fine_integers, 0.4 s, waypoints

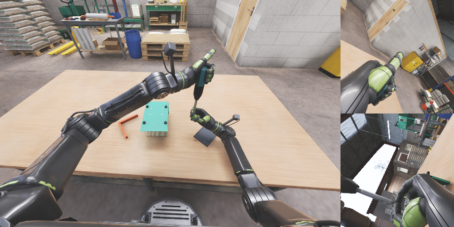R 493 -87 950, -32 83 46, 93 35 1, 0, tips 18 39 106, 20 52 108, 7 44 66, -10 42 60, -21 41 54. L 484 -159 1166, -13 -99 -6, -99 13 0, 0, tips 65 -96 79, 22 -36 71, 5 -35 72, -11 -34 72, -29 -48 79. Base. Head 2 47. Camera 103 2 1368, 68 2 -73, 3 -100 0
49285,-8700,94957,-6538,-9594,-10827,0,1793,3905,10581,1969,5151,10754,686,4424,6648,-968,4211,5951,-2114,4078,5384,48351,-15880,116609,11539,-13122,10839,0,6492,-9578,7945,2166,-3641,7056,471,-3468,7234,-1105,-3368,7206,-2871,-4840,7877,0,0,0,343,8190

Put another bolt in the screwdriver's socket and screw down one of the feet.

49275,-8705,94958,-6538,-9593,-10827,0,1845,4111,10480,2011,4869,10565,683,4429,6582,-972,4211,5948,-2164,4074,5400,48286,-15966,116275,11600,-13189,10795,0,6474,-9595,7939,2166,-3908,6455,502,-3839,6529,-1107,-3513,6653,-2869,-4796,7731,-1,11,-2,350,8202
